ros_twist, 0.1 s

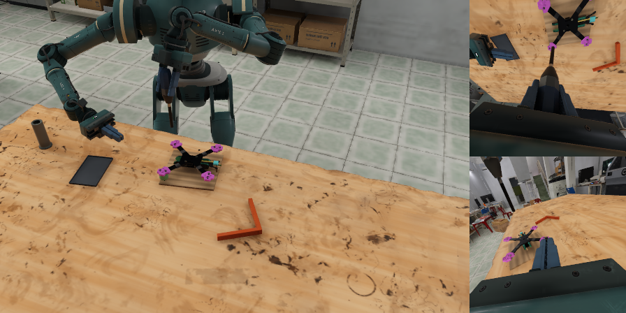R 476 -207 140, 58 80 -15, 81 -59 0, 2. L 493 -32 322, 36 -26 -90, 58 81 0, 34. Base. Camera 1518 139 905, -77 3 -63, 3 100 0

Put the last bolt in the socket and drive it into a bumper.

right_twist: {linear: {x: 0.000, y: 0.000, z: 0.000}, angular: {x: 0.00, y: 0.00, z: 0.00}}
right_gripper: {position: 0.000}
left_twist: {linear: {x: 0.002, y: 0.129, z: 0.001}, angular: {x: 0.00, y: 0.00, z: 0.00}}
left_gripper: {position: 0.000}
cmd_vel: {linear: {x: 0.000, y: 0.000}, angular: {z: 0.00}}
